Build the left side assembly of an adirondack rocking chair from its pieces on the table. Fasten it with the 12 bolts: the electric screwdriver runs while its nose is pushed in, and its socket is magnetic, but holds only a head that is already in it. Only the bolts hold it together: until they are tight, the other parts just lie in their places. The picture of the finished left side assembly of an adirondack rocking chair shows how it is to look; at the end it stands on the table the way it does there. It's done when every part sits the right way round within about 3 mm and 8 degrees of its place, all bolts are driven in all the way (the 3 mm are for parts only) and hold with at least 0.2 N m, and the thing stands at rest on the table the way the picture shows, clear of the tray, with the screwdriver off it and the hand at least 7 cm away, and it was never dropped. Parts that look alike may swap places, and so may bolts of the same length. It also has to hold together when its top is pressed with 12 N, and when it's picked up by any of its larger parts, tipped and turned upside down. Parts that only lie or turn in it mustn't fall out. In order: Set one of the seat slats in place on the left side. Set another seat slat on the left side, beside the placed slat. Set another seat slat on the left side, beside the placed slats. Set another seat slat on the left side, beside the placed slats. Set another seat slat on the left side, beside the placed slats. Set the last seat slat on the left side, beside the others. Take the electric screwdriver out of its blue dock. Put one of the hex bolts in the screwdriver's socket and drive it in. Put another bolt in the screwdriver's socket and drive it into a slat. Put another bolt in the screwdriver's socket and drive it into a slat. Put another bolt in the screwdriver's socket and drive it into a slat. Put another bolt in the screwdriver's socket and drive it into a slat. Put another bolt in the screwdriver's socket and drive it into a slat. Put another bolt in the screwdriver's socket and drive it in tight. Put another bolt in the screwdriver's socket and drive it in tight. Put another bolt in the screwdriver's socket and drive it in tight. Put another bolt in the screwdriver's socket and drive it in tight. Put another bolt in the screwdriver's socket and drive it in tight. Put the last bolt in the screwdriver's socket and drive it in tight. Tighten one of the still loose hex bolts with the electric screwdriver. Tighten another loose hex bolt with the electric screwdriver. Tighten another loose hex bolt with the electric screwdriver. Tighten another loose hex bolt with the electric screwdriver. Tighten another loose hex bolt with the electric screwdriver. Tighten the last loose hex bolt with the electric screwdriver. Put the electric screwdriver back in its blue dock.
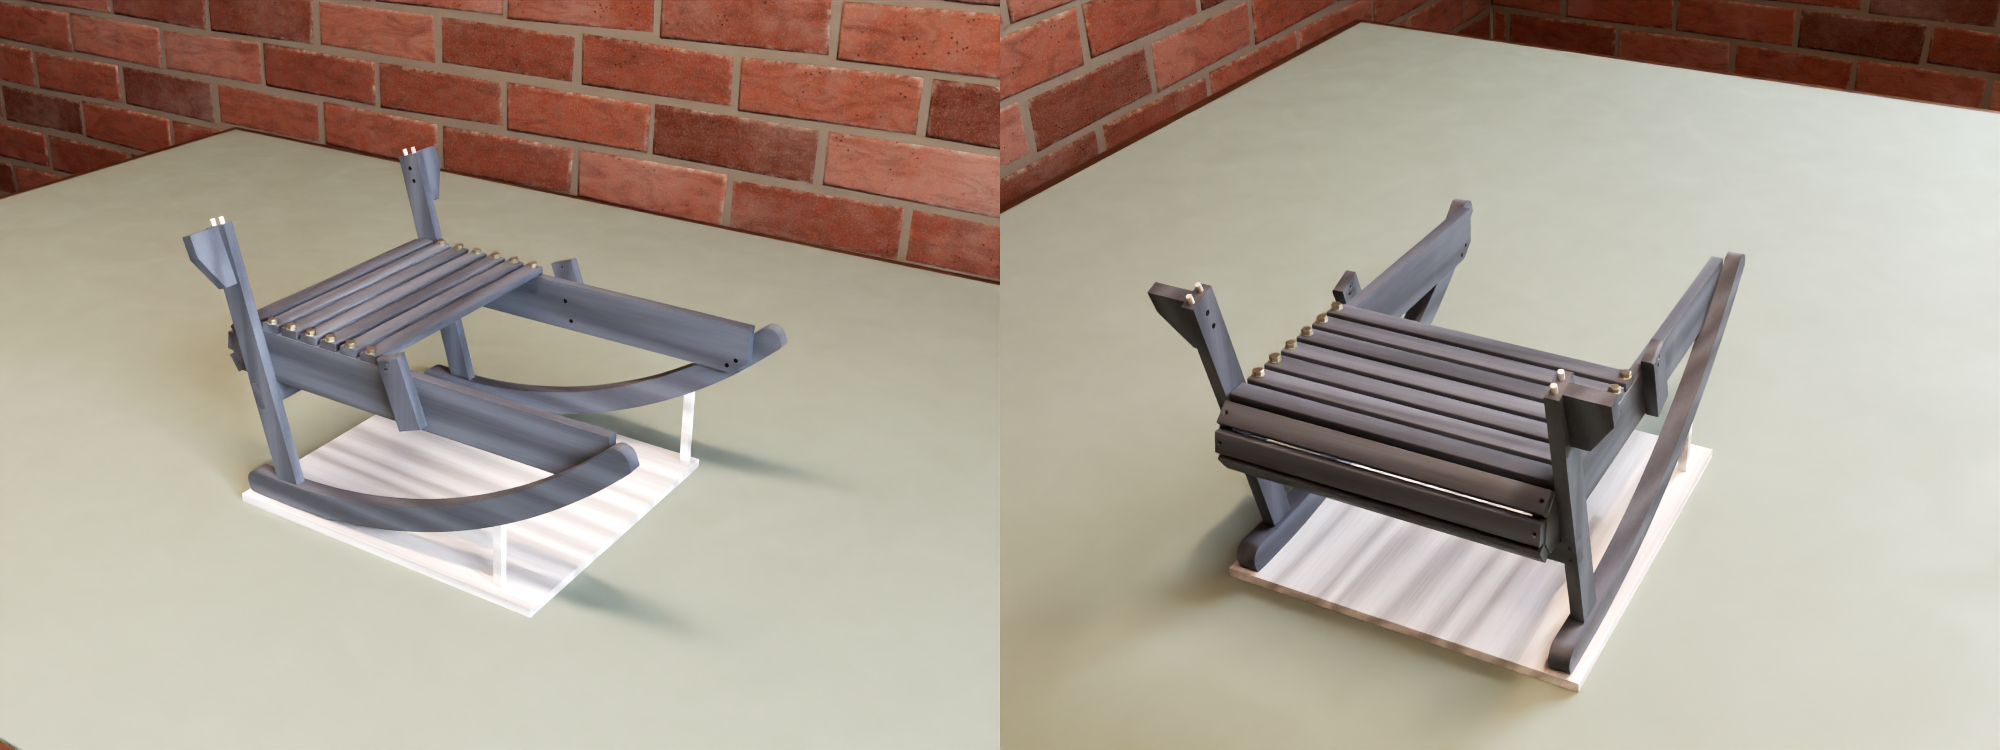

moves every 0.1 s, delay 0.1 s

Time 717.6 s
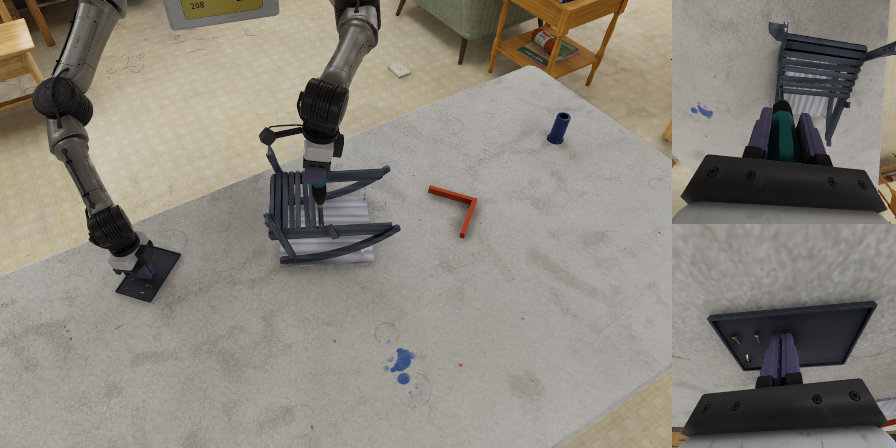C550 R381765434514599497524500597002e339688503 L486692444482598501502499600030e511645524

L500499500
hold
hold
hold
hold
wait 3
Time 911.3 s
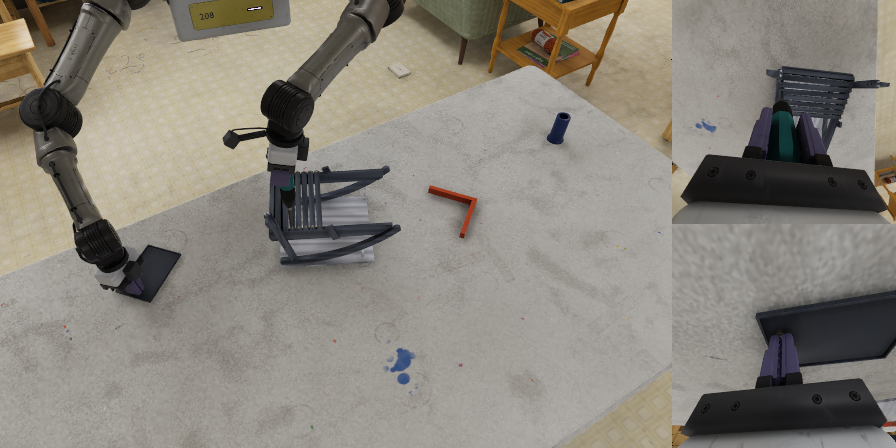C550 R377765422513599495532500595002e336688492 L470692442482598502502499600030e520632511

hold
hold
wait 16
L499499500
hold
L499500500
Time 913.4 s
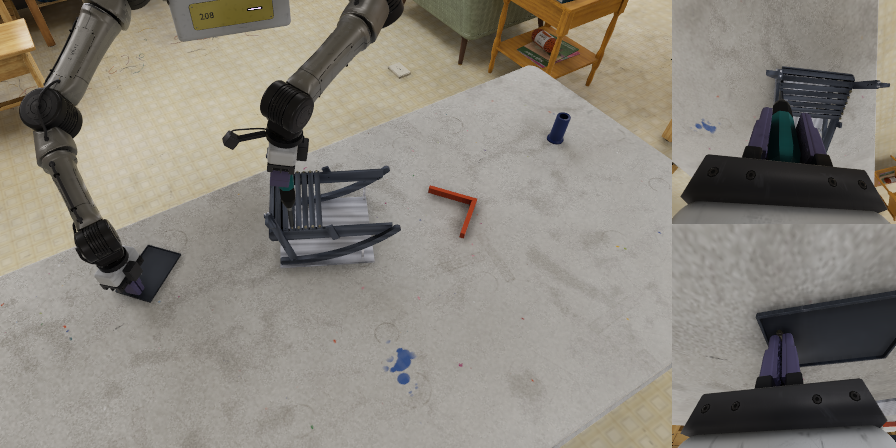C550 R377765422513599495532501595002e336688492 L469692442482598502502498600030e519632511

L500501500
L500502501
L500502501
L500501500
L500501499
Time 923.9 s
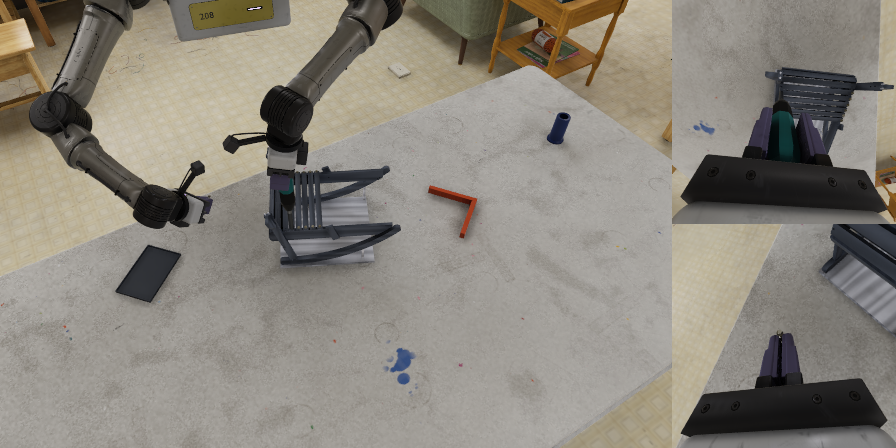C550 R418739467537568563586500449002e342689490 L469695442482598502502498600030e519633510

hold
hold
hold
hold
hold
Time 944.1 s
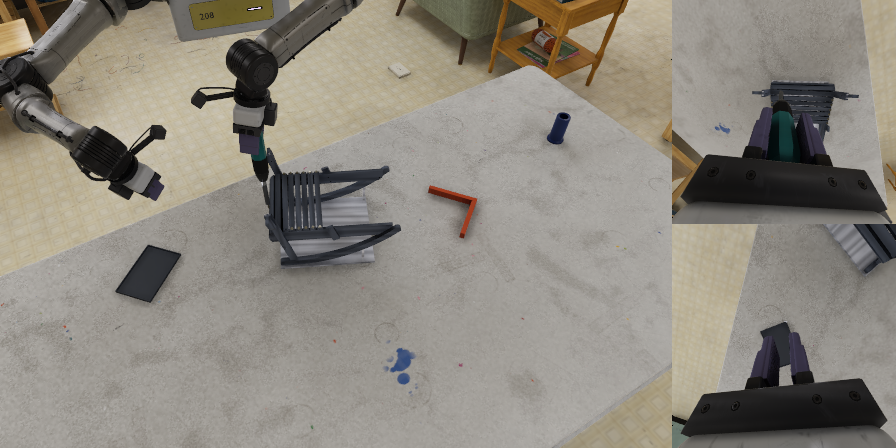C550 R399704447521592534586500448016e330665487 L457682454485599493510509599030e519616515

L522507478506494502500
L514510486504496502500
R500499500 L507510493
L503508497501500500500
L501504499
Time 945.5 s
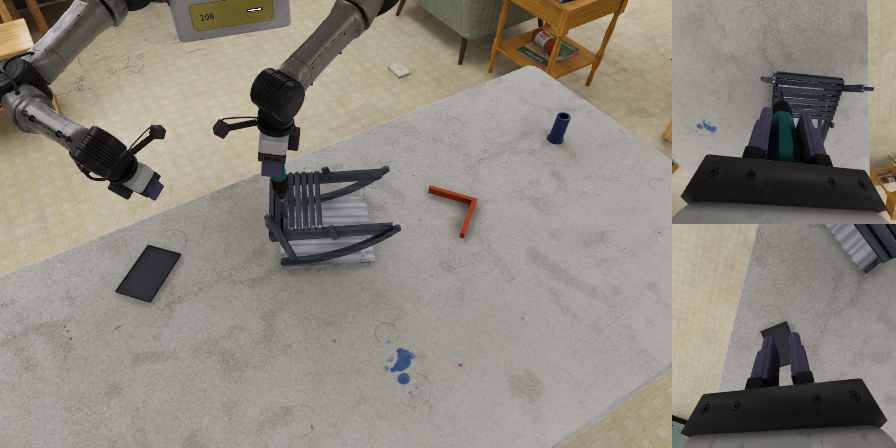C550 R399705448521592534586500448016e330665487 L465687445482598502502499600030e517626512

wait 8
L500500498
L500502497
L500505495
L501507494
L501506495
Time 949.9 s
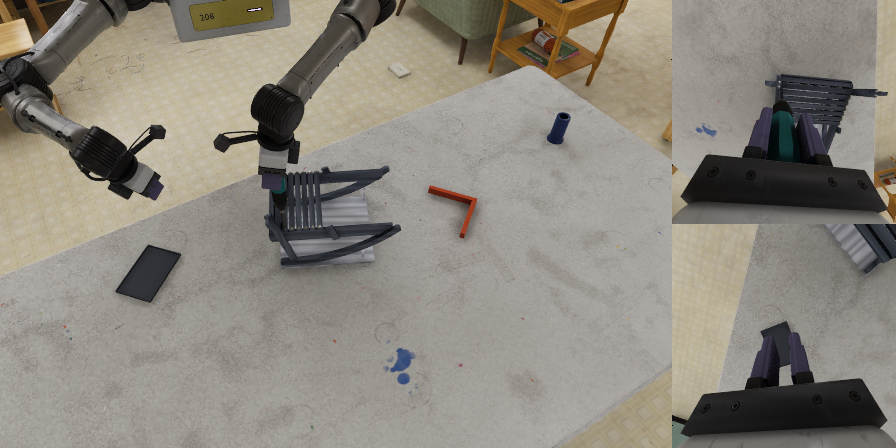C550 R399705447521592534586500448016e330665487 L465693442482598502502499600030e515630510

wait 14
L500500500
L500501500
L500503500
L500505500
L500505500
L500505500
hold
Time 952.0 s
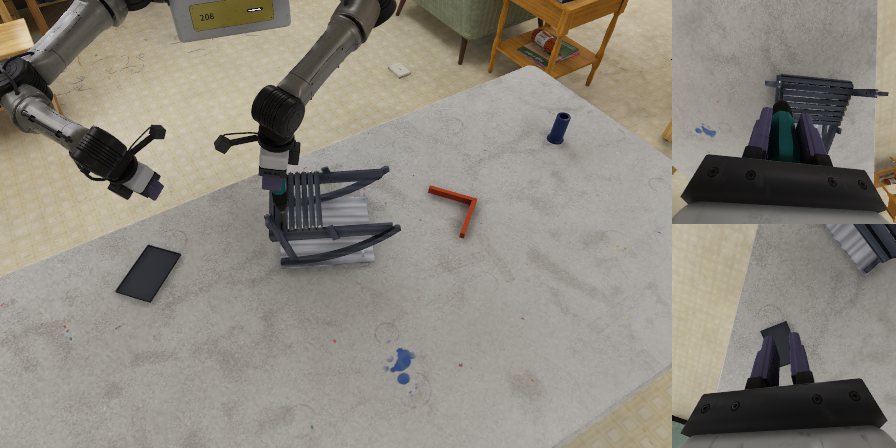C550 R399704447521592534586500448016e330665487 L465694442482598502502498600030e515631509

hold
hold
hold
hold
hold
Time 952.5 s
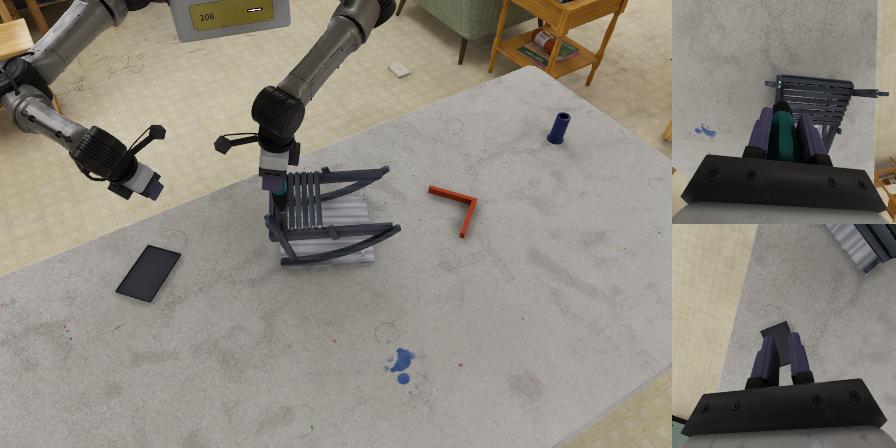C550 R399705447521592534586500448016e330665487 L465694442482598502502498600030e515631509

hold
hold
hold
hold
hold
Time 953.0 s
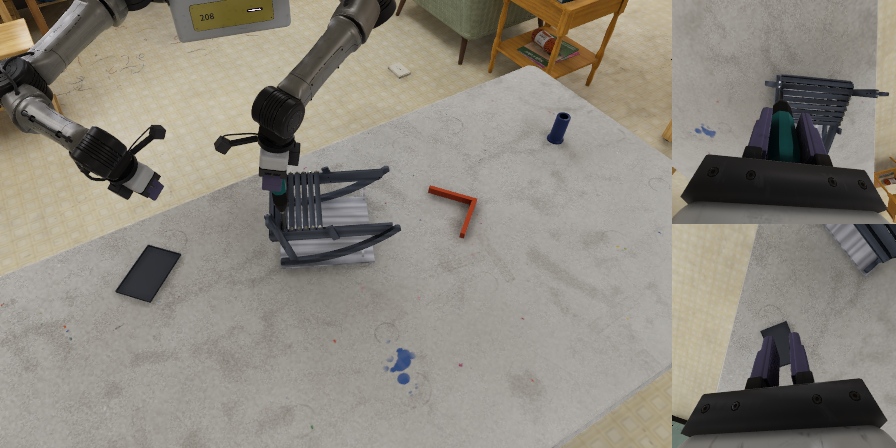C550 R399704447521592534586500448016e330665487 L465694442482598502502498600030e515631509

L500501500
L500499500
hold
hold
hold
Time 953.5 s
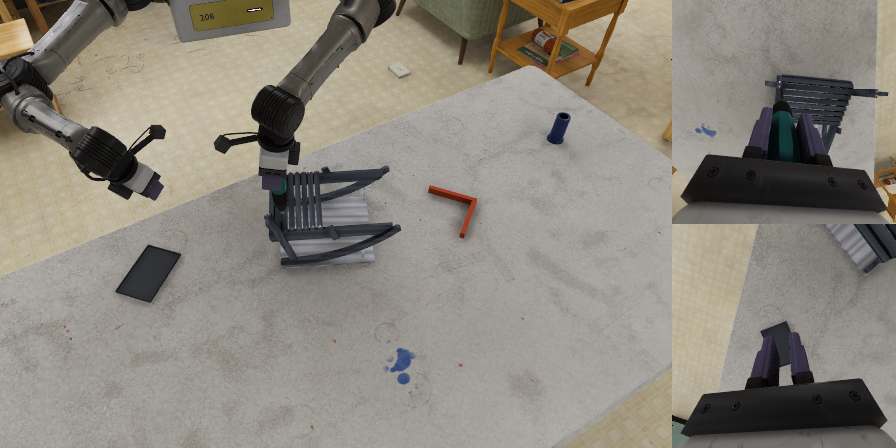C550 R399704447521592534586500448016e330665487 L465694442482598502502498600030e515631510

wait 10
L500502500
L500504500
L500505500
L500505500
hold
hold
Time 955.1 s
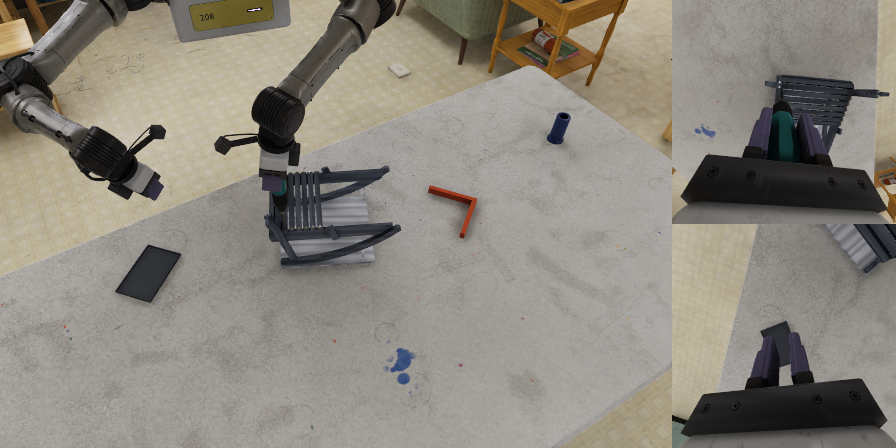C550 R399704447521592534586500448016e330665487 L465695442482598502502498600030e515631509

hold
L500504500
hold
L500503500
hold
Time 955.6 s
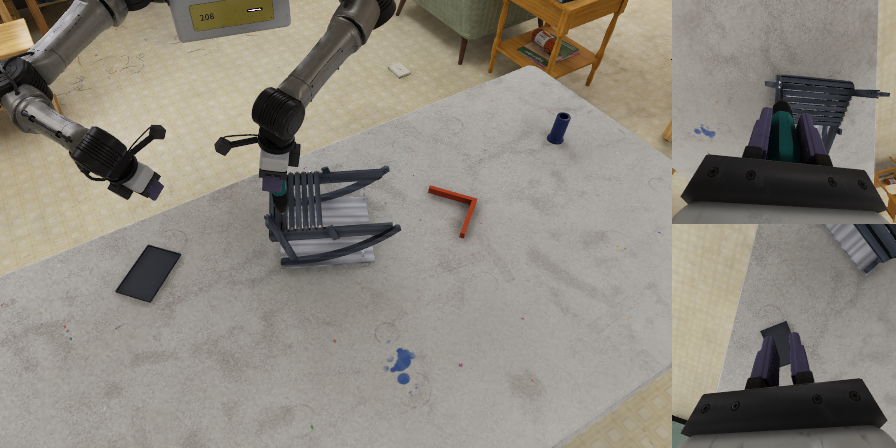C550 R399704447521592534586500448016e330665487 L465695442482598502502498600030e515631509

hold
hold
L500504500
hold
hold
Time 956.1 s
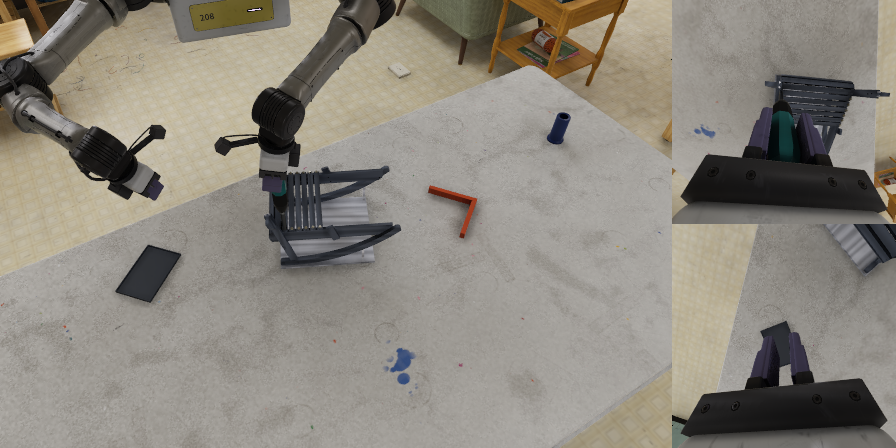C550 R399704447521592534586500448016e330665487 L465695442482598502502498600030e515632509

hold
hold
hold
hold
L500504500
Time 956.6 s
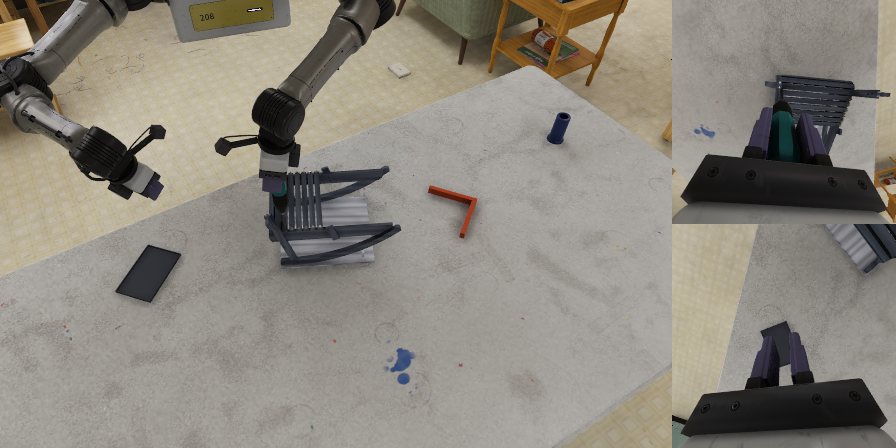C550 R399704447521592534586500448016e330665487 L465695442482598502502498600030e515632509

hold
hold
hold
hold
hold
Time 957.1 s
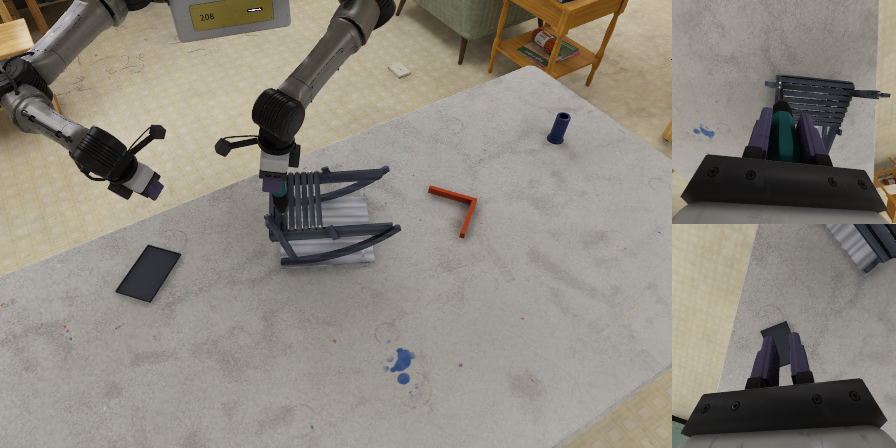C550 R399704447521592534586500448016e330665487 L465695442482598502501498600030e515632509

hold
L500502501
L500500501
L501498500
hold
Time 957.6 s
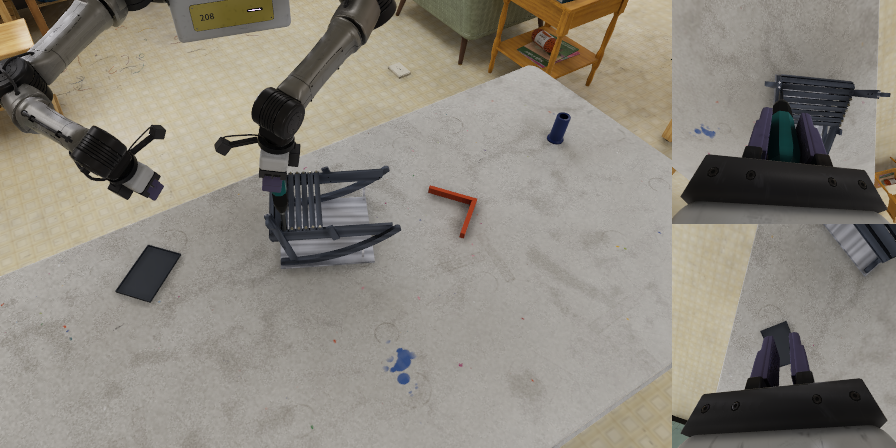C550 R399704447521592534586500448016e330665487 L465695442482598502502498600030e515631509

L500500500
hold
hold
hold
hold
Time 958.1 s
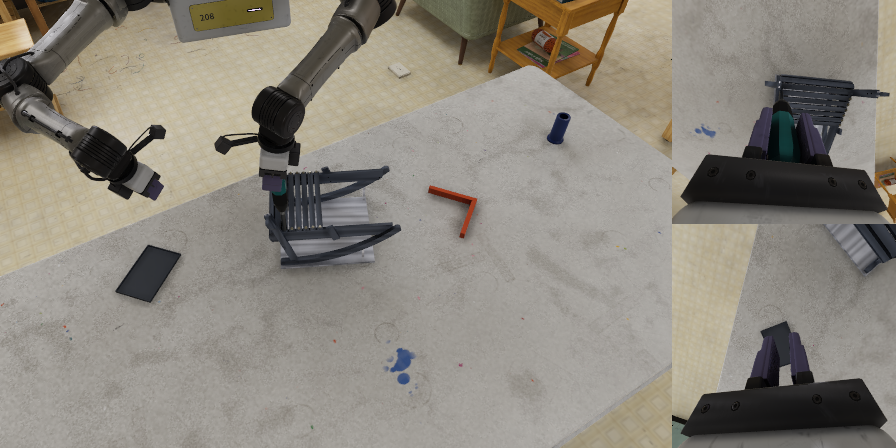C550 R399704447521592534586500448016e330665487 L465695442482598502502499600030e515631509

hold
hold
hold
hold
hold
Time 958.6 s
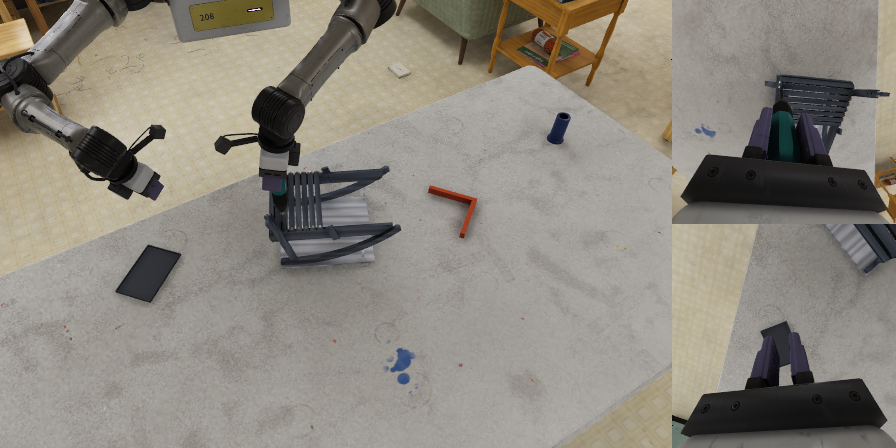C550 R399704447521592534586500448016e330665487 L465695442482598502502499600030e515631510

hold
hold
hold
hold
hold
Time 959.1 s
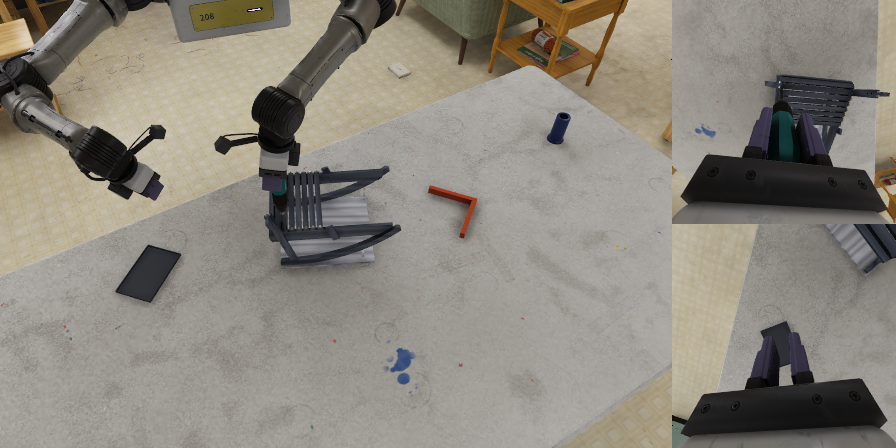C550 R399704447521592534586500448016e330665487 L465695442482598502502499600030e515631509

hold
hold
hold
hold
hold
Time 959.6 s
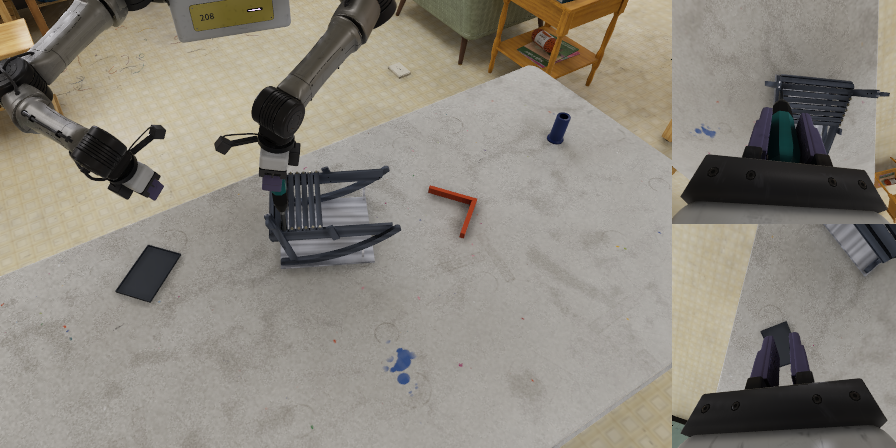C550 R399704447521592534586500448016e330665487 L465695442482598502502499600030e515631509

hold
hold
hold
hold
hold
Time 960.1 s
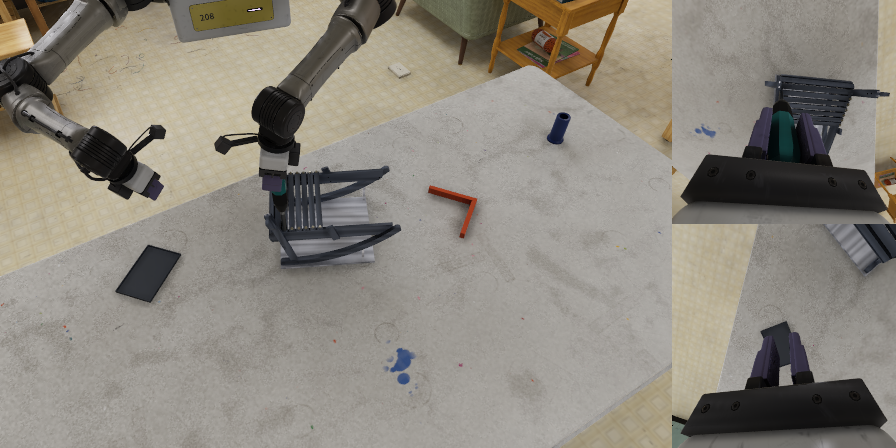C550 R399704447521592534586500448016e330665487 L465695442482598502502499600030e515631509

hold
hold
hold
hold
hold
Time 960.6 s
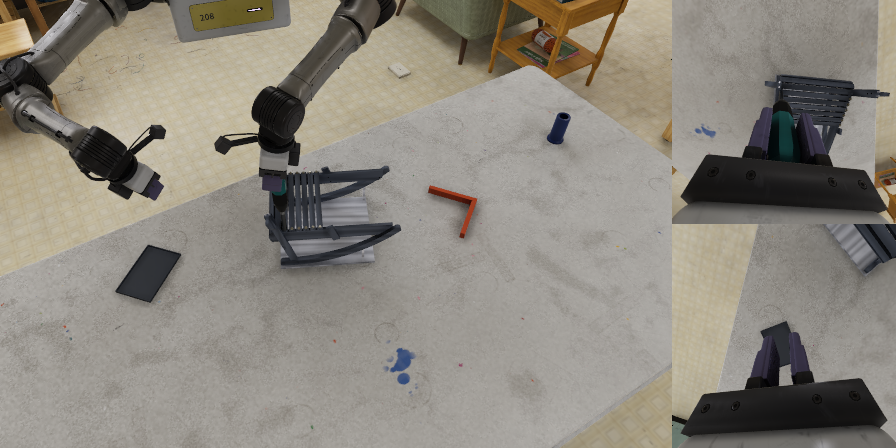C550 R399704447521592534586500448016e330665487 L465695442482598502502499600030e515631509

hold
hold
hold
hold
hold
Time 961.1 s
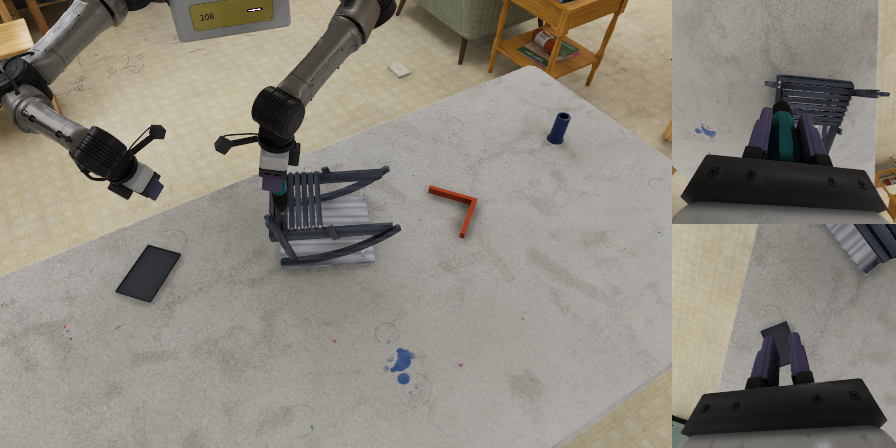C550 R399704447521592534586500448016e330665487 L465695442482598502502499600030e515631509

hold
hold
hold
hold
hold
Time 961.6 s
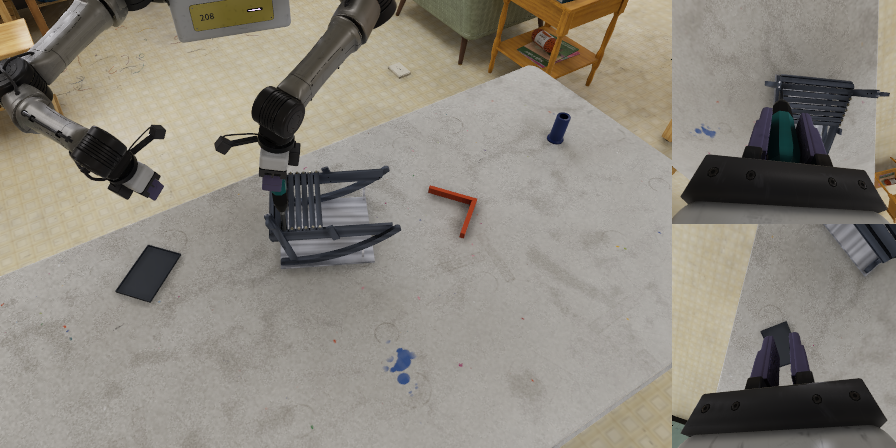C550 R399704447521592534586500448016e330665487 L465695442482598502502499600030e515631509

hold
L500500501499500499500
L500500503497500499500
L500501505496500499500
L500501507494500499500e509488505
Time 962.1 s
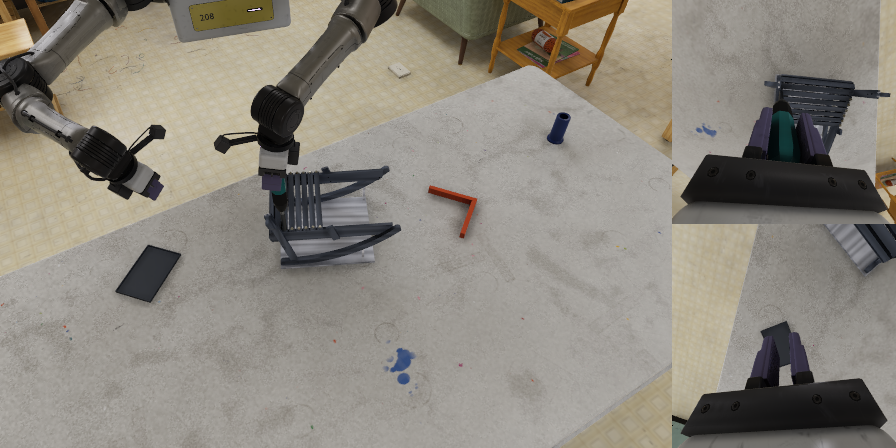C550 R399705448521592534586500448016e330665487 L465695443482598499502501600030e517630510

L500502510492500499500
L500502512491500499500
L500502512490500499500
L499502513490500499500
L499503513490500499500
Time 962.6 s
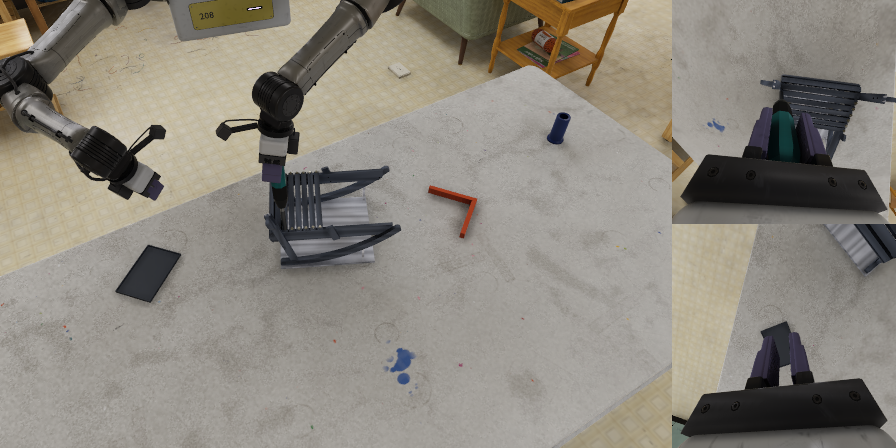C550 R399705448521592534586500448016e330665487 L465695449483597483502517598030e524622515

L500503512490500499500
L501503512491500499500
L500504512490500498500
L500505512490500498500e501491504
L500505511491499498500e506499503
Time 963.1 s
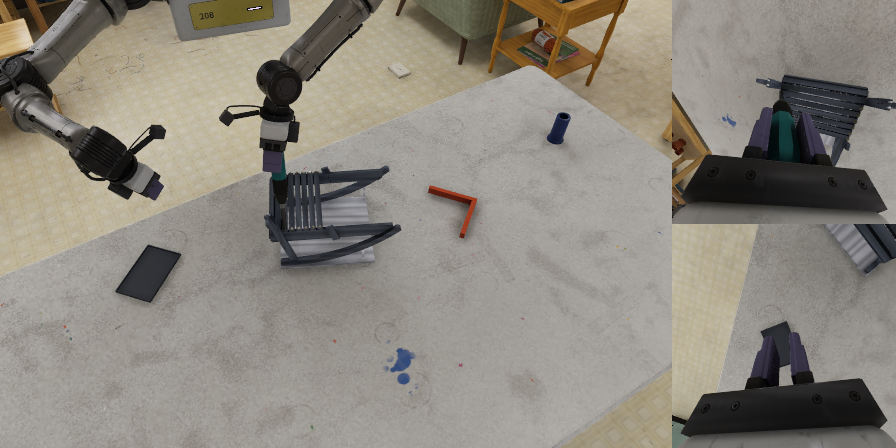C550 R399705448521592534586500448016e330665487 L464697456485592464502536593030e527615519

L501506510492499499500
L501505509493500499500
L500503507495500499500e506508501
L500501504497499499500
L500499503498499499500e506508500
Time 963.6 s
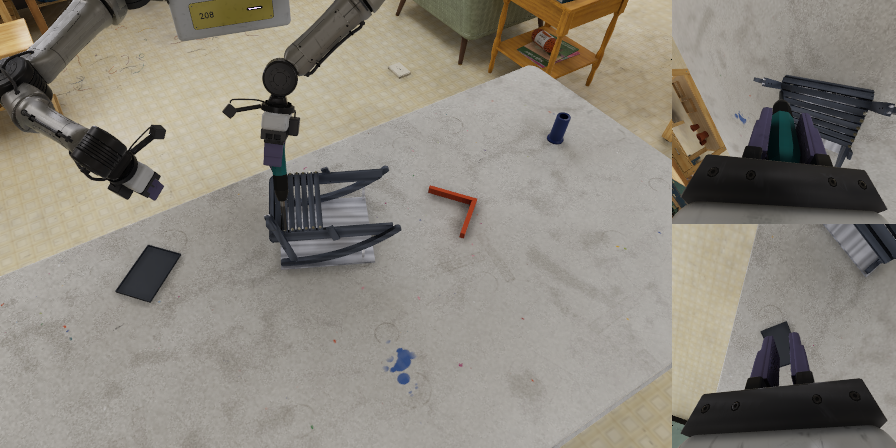C550 R399705447521592534586500448016e330665487 L464699461485586452502549587030e531618520

L500496504
L500492506
L500487509503500500500
L499485513506500500500
L499484517509500500500
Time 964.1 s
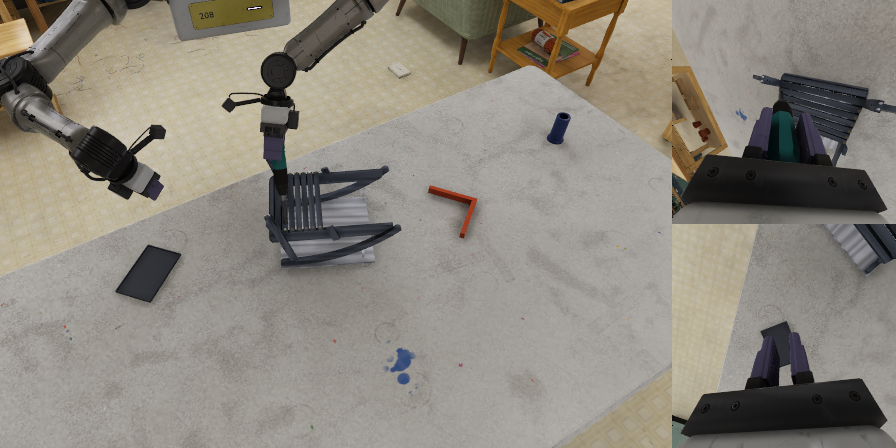C550 R399705448521592534586500448016e330665487 L464696465486588454502547588030e533615522

L499484521512500501500
L499486523515500501500
L498489524517500501500
L498490524517500501500e502496504
L498492524517500501500
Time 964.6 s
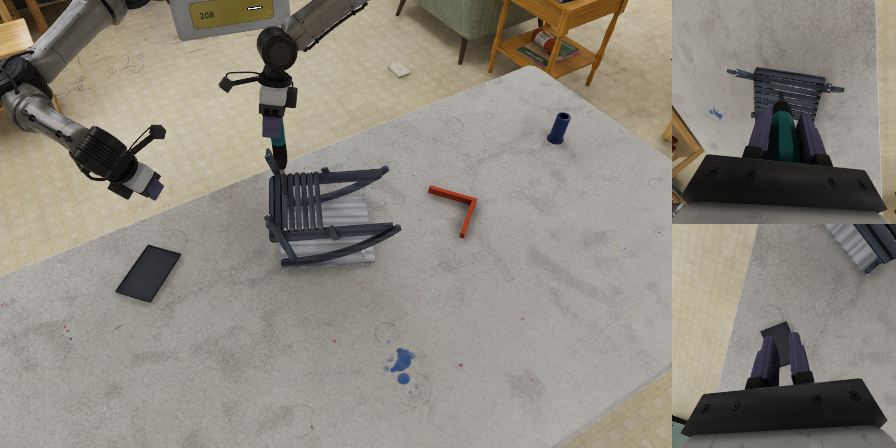C550 R399705447521592534586500448016e330665487 L463689477485597479501522598029e535611525

L498493520514500501500
L498496515511500501500
L498496510508501501500
L499497506506500500500
hold
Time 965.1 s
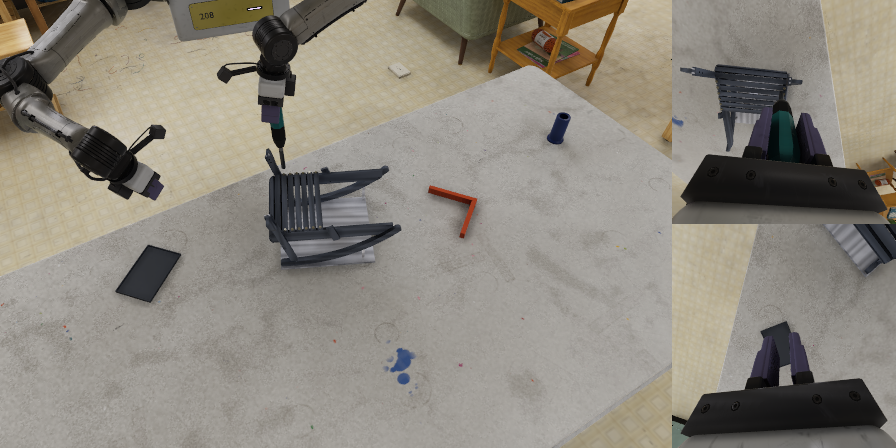C550 R399704447521592534586500448016e330665487 L462686486483599500502500600030e536612525

L499500501
hold
L500499500
hold
hold
hold
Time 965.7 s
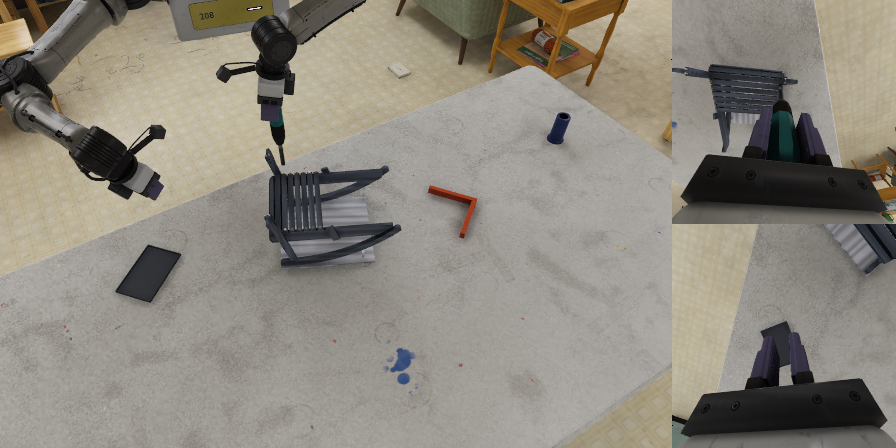C550 R399705447521592534586500448016e330665487 L462686487483599502501499600030e535612525

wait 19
L500501499
L500503499
L500507499
L499510499
L499511499
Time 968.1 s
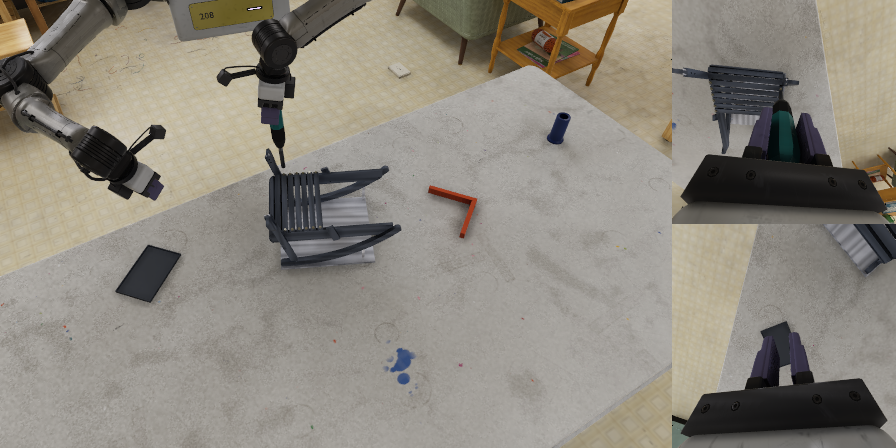C550 R399705447521592534586500448016e330665487 L462689486483599502501499600030e535614524

L499511499
L500509500
L500505500
L500502500
L501501499
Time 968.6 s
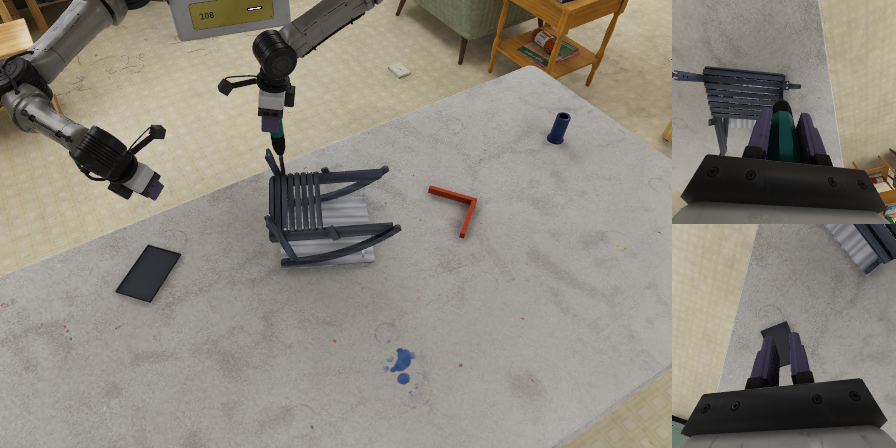C550 R399705448521592534586500448016e330665487 L461694486483599502501499600030e534616523

L501500500e499498500
hold
L499500500
L499500499
L500500499
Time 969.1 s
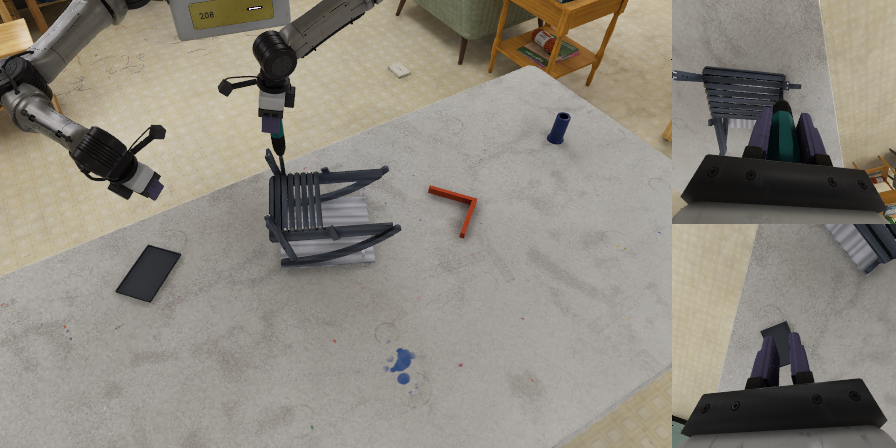C550 R399705447521592534586500448016e330665487 L461694486483599502501498600030e534616523

L501500500
hold
L501501500
hold
L500501500
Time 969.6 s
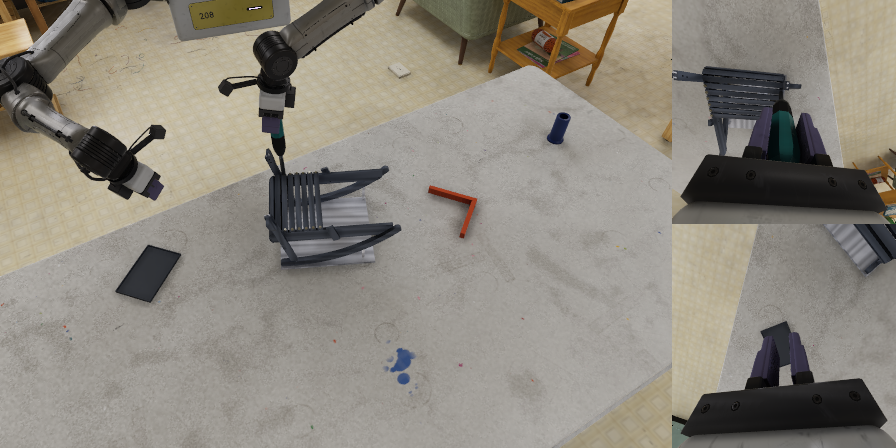C550 R399705447521592534586500448016e330665487 L461694486483599502501498600030e534616523

hold
hold
hold
hold
hold
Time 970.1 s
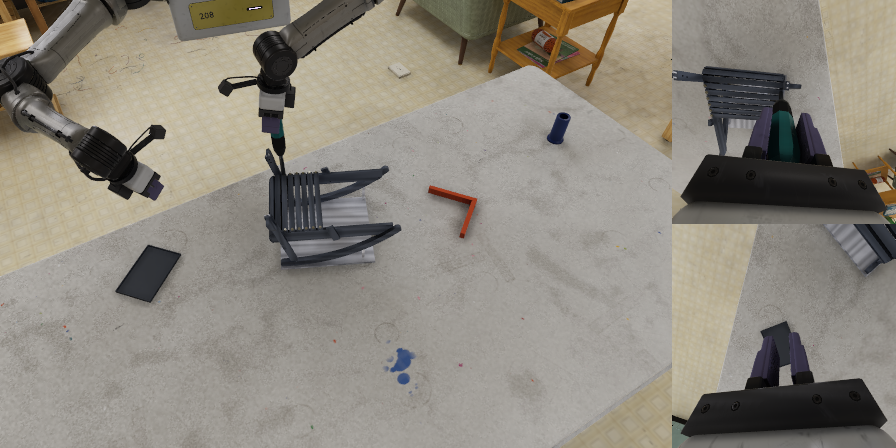C550 R399705447521592534586500448016e330665487 L461694486483599502501498600030e534616523

hold
hold
hold
hold
hold
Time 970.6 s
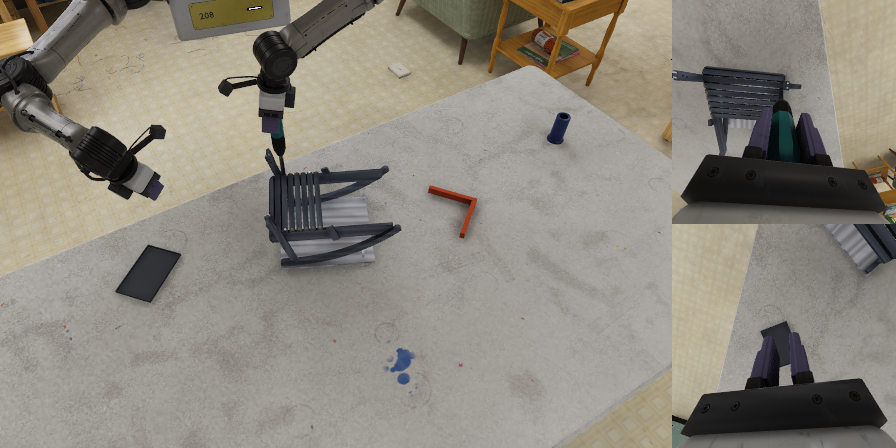C550 R399705447521592534586500448016e330665487 L461694486483599502501498600030e534616523

hold
hold
hold
L500502500
L500504500
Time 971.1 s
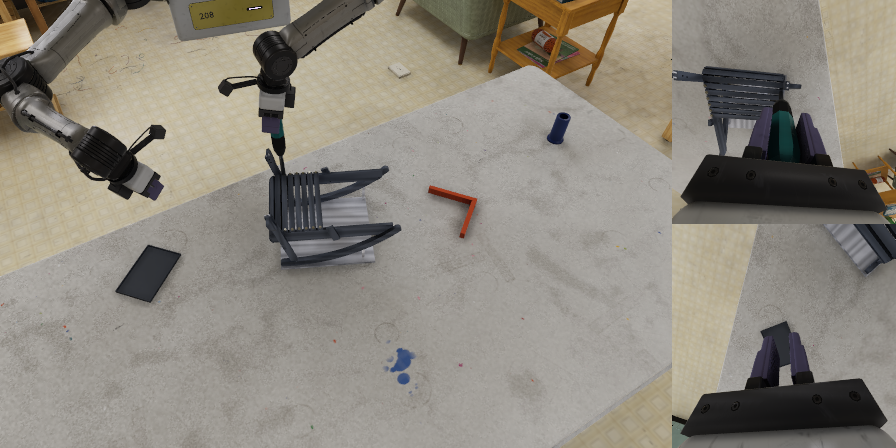C550 R399704447521592534586500448016e330665487 L461694486483599502501498600030e534616523

L500505500
L500505500
hold
L500504500
hold
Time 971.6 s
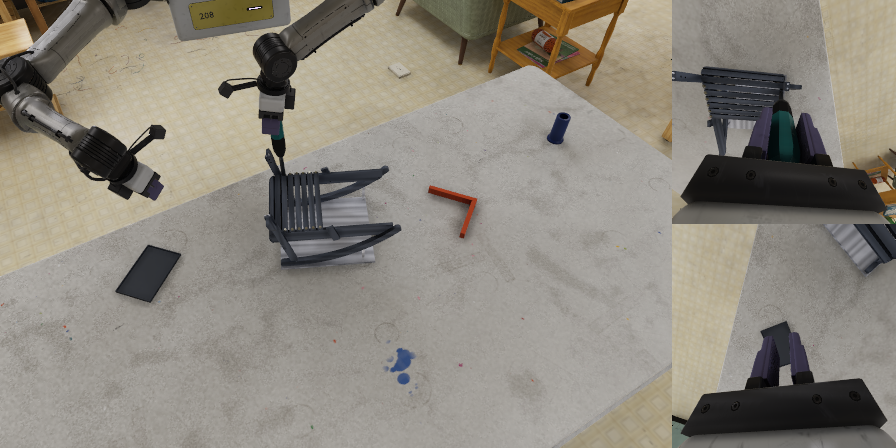C550 R399705447521592534586500448016e330665487 L461695486483599502501498600030e534616522

hold
L500503500
hold
hold
L500504500
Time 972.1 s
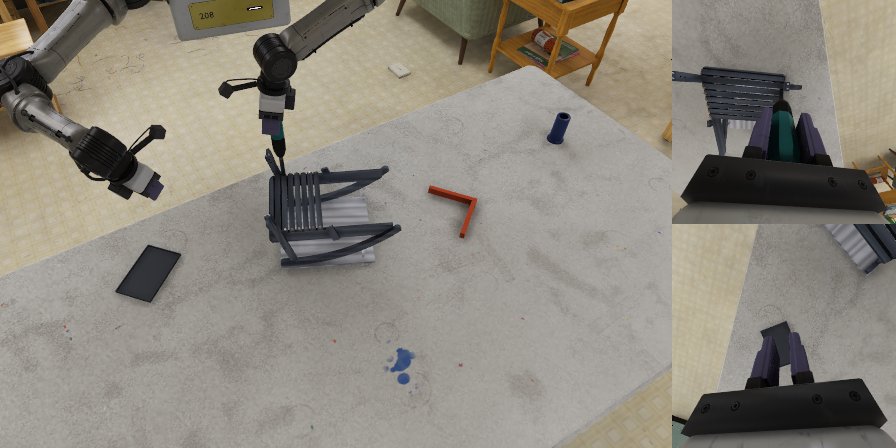C550 R399705447521592534586500448016e330665487 L461695486483599502501498600030e534617522

hold
hold
hold
hold
hold
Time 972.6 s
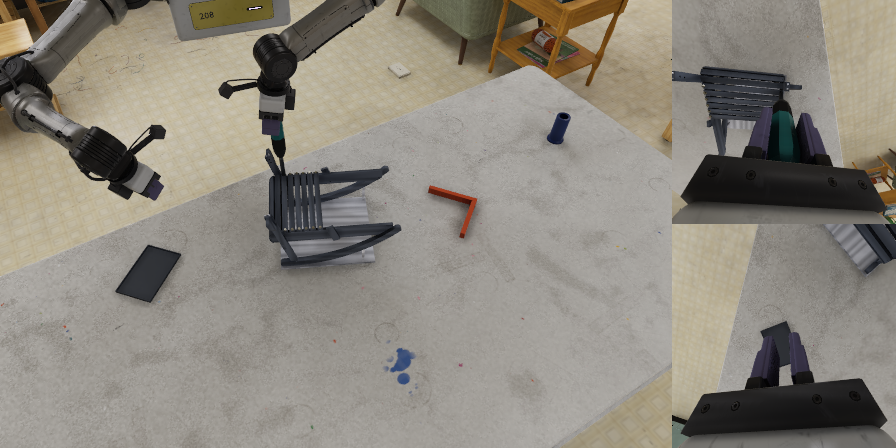C550 R399704447521592534586500448016e330665487 L461695486483599502501498600030e534617522

hold
hold
L500504500
L500502500
L500499500
L500498500
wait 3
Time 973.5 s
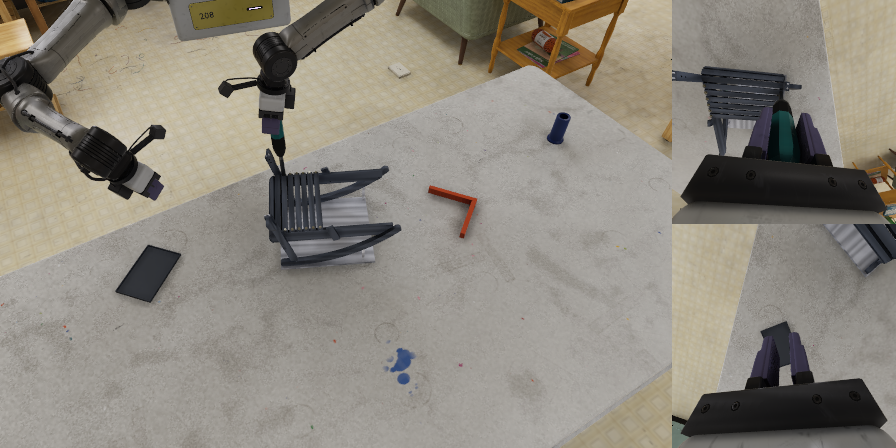C550 R399704447521592534586500448016e330665487 L461695486483599502501498600030e534616522

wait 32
L501501500
L503501500499500502500
L505501500499500503500
L506500500499500504500
L508500500499500506500
L511501500499500508500
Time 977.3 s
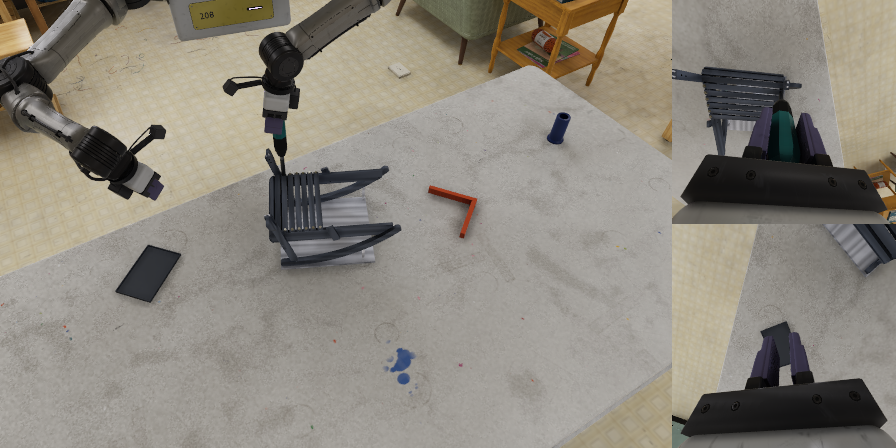C550 R399704447521592534586500448016e330665487 L464694486478597501501499600030e540619525

L513501500499500509500
L512502500499501509500
L512503500499501509500
L513503500499500509500e519513514
L513503500498499510500
